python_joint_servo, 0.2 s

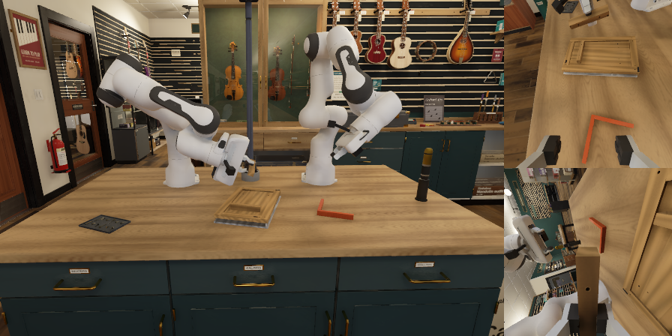R joints -51 56 84 143 84 10 -58, 428 -9 186, -1 93 -35, -17 -35 -92, 15. L joints -20 -9 12 148 54 64 -145, 466 305 234, 0 -71 -70, -98 13 -14, 56. Camera 1476 -18 463, -97 2 -26, 2 100 -1
right.servo_j([-0.883, 0.977, 1.472, 2.499, 1.463, 0.171, -1.007])
right.gripper.move(0.015)
left.servo_j([-0.351, -0.163, 0.201, 2.588, 0.947, 1.111, -2.533])
left.gripper.move(0.056)

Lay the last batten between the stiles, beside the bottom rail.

right.servo_j([-0.766, 0.811, 1.498, 2.518, 1.409, 0.013, -1.085])
right.gripper.move(0.000)
left.servo_j([-0.410, -0.201, 0.156, 2.584, 0.789, 1.118, -2.436])
